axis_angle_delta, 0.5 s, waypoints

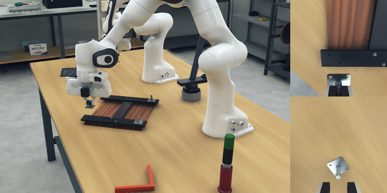R 155 -774 56, 0 -1 -100, -81 59 0, 26. L 559 76 110, 0 0 -100, -81 58 1, 7. Camera 909 1615 789, -34 -86 -39, -93 38 -1

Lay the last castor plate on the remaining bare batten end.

right position: 0.0 0.0 0.0; rotation: 0.38 -0.92 -0.05 0.2
left position: 0.2 -1.8 -2.7; rotation: -0.95 -0.32 -0.06 0.4; gripper: 0.0
